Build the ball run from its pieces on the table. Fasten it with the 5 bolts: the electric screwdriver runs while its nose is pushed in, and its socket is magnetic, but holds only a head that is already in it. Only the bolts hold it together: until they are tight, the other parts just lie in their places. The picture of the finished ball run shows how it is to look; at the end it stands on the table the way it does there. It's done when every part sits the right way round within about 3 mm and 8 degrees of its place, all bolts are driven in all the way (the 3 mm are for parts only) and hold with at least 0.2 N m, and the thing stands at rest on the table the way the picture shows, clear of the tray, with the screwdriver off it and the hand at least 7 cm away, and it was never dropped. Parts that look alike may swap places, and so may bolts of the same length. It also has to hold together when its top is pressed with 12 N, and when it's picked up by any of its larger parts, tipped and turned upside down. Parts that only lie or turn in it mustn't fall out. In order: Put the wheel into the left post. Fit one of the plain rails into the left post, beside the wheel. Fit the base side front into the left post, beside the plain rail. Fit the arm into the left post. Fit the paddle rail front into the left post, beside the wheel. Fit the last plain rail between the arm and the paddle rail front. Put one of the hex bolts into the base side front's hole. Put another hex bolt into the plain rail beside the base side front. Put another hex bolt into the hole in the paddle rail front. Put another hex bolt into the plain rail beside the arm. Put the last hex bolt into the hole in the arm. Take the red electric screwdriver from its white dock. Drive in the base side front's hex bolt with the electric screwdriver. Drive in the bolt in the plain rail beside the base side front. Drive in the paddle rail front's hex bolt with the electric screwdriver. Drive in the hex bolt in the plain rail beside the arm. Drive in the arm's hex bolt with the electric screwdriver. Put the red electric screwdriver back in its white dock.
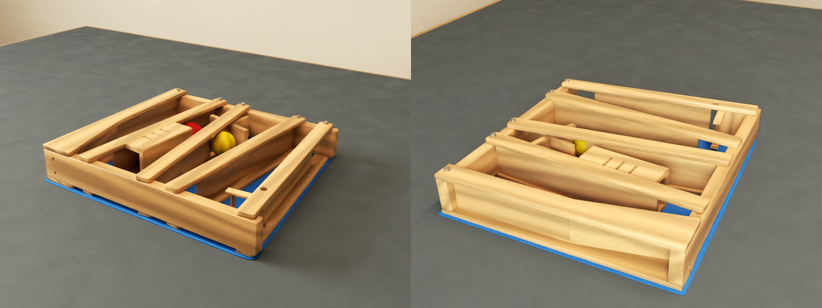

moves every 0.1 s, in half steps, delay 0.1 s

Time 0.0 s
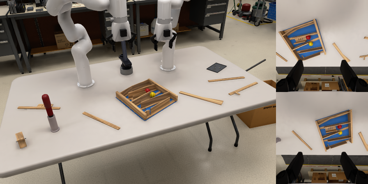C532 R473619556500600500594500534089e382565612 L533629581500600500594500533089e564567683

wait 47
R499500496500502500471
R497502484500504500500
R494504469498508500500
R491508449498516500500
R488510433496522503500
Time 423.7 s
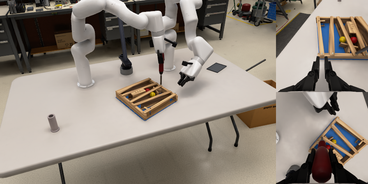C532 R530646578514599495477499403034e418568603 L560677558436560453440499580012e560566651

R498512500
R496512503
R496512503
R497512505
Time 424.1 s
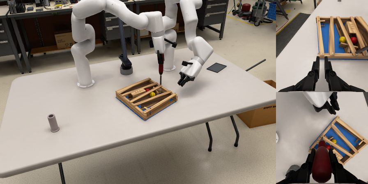C532 R530647578513599495476499403034e419568603 L560677558436560453440499580012e560566651

R496514501
hold
hold
R494514499
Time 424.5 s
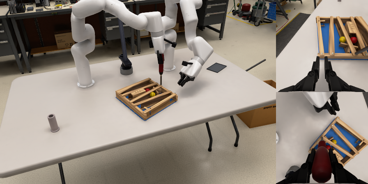C532 R530647579515599495477499403034e418568603 L560677558436560453440499580012e560566651

R495512495
R495514495501502504500
R497514494
R497514496
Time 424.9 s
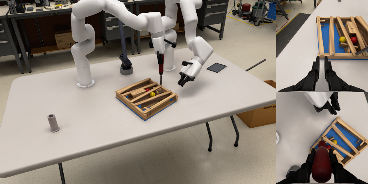C532 R530648579515599496476500403034e418568603 L560677558436560453440499580012e560566651

R498514498
R498514498
R498514500
R498514500
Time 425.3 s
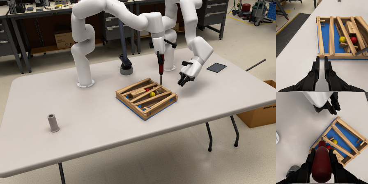C532 R530648579515599496476500403034e418568603 L560677558436560453440499580012e560566651

R496516501
hold
R494516499
hold
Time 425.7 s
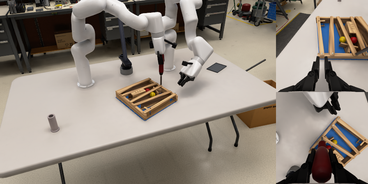C532 R530648579515599496476499403034e419568603 L560677558436560453440499580012e560566651

hold
hold
hold
hold
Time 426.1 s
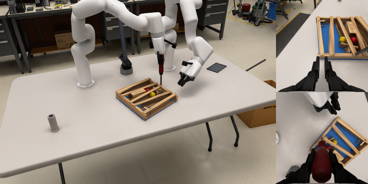C532 R530648579515599496476500403034e418568603 L560677558436560453440499580012e560566651

R496516499
hold
hold
R496516499
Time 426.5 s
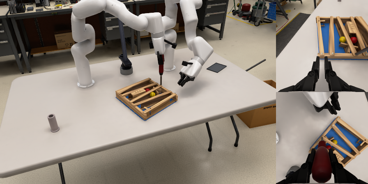C532 R530648579515599496476500403034e418568603 L560677558436560453440499580012e560566651

hold
R496516499
hold
R496516499
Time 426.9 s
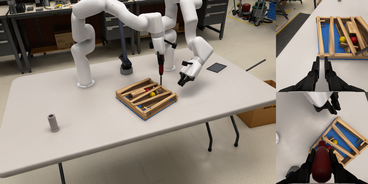C532 R530649579515599496476500403034e418568603 L560677558436560453440499580012e560566651

hold
R496516499
hold
R496518499
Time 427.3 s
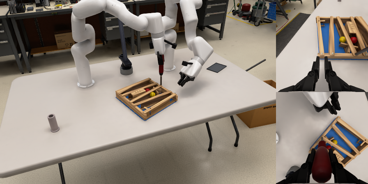C532 R530649579515599496476500403034e419568603 L560677558436560453440499580012e560566651

hold
hold
hold
hold
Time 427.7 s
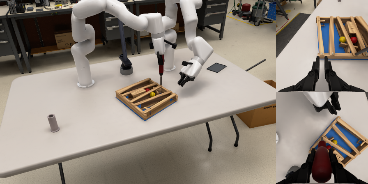C532 R530649579515599496476500403034e419568603 L560677558436560453440499580012e560566651

hold
hold
hold
hold
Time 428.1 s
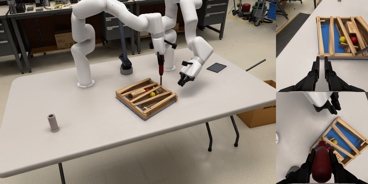C532 R530649579515599496476500403034e419568603 L560677558436560453440499580012e560566651

hold
R496514499
Re501502492
hold
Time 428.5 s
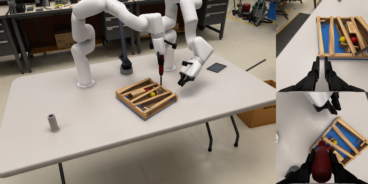C532 R530649579515599496476500403034e419568603 L560677558436560453440499580012e560566651

R496516499
hold
hold
hold
hold
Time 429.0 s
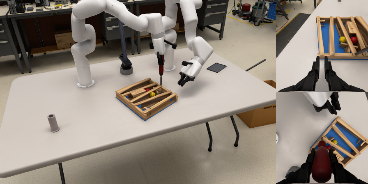C532 R530649579515599496476500403034e419568602 L560677558436560453440499580012e560566651

hold
hold
hold
hold
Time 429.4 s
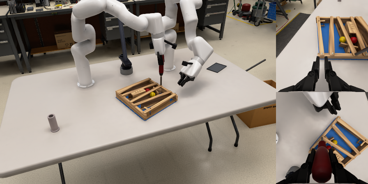C532 R530649579515599496476500403034e419568602 L560677558436560453440499580012e560566651

hold
hold
hold
hold
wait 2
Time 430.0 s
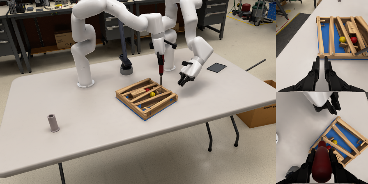C532 R530649579515599496476500403034e419568602 L560677558436560453440499580012e560566651

hold
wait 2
R496512499
R498504498
R500496498
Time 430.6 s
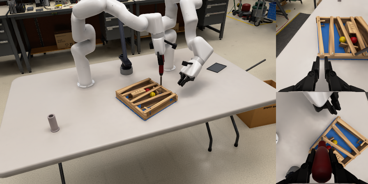C532 R530649579515599496476500403034e419568602 L560677558436560453440499580012e560566651

R502492498
R502490498
R502484498
R502482498
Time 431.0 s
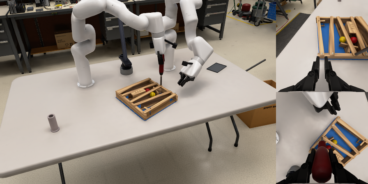C532 R530648578514599496476500403034e419568602 L560677558436560453440499580012e560566651

hold
hold
hold
R500496500
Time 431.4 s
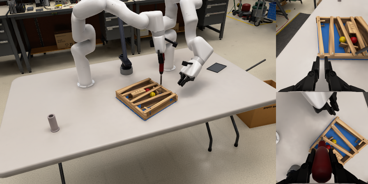C532 R530646578513599496476499403034e419569602 L560677558436560453440499580012e560566651

hold
hold
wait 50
L507498503
L518496507
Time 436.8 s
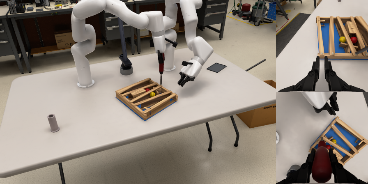C532 R531646578514599496476499403034e419568602 L560677558436560453440499580012e560566651

L537490512
L552486515
L568482518
L579480520
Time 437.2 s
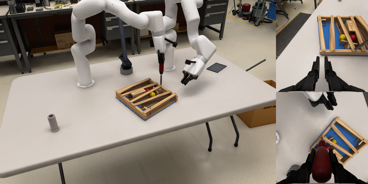C532 R531646578514599496476499403034e419568602 L566676560436560452440499580012e561566653

L591478520
L595476521
L596478523
L602478524
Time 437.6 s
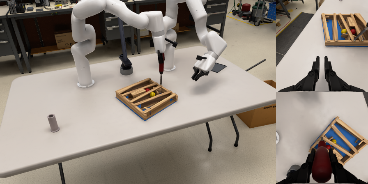C532 R530646578514599496476499403034e419568602 L584671564436560452440499580012e565567653

L598480523
L595478521
L594478523
L584482525
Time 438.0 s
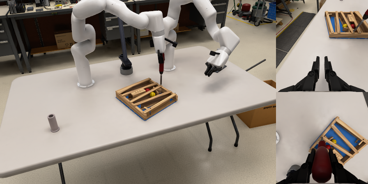C532 R530646578514599496476499403034e419568602 L605666569436560452440499580012e573569651

L569484524
L548486516
L528492509
L513496506
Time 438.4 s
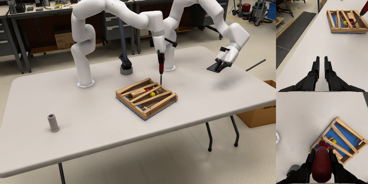C532 R530646578514599496476499403034e419568602 L619663574436560453440499580012e579572649

L504498501
L500498500
hold
hold
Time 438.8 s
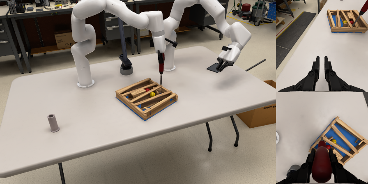C532 R531646578514599496476499403034e419568602 L621662575436560453440499580012e580572649

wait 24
R505496493
R512492486500502500500
R521486470500504500500
R531482458502506500500
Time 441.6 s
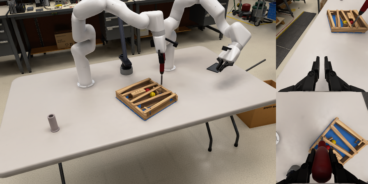C532 R532646577513599496475499403034e420569601 L621662575436560453440499580012e580572649

R540478444502510500500
R543474437502510500500
R539476446502508498500
R530478456500506498500
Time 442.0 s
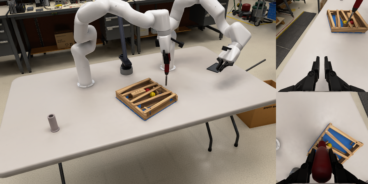C532 R539642566513599496470501405034e428574595 L621662575436560453440499580012e580572649

R519486472
R508492488500502500500
R504496497
hold
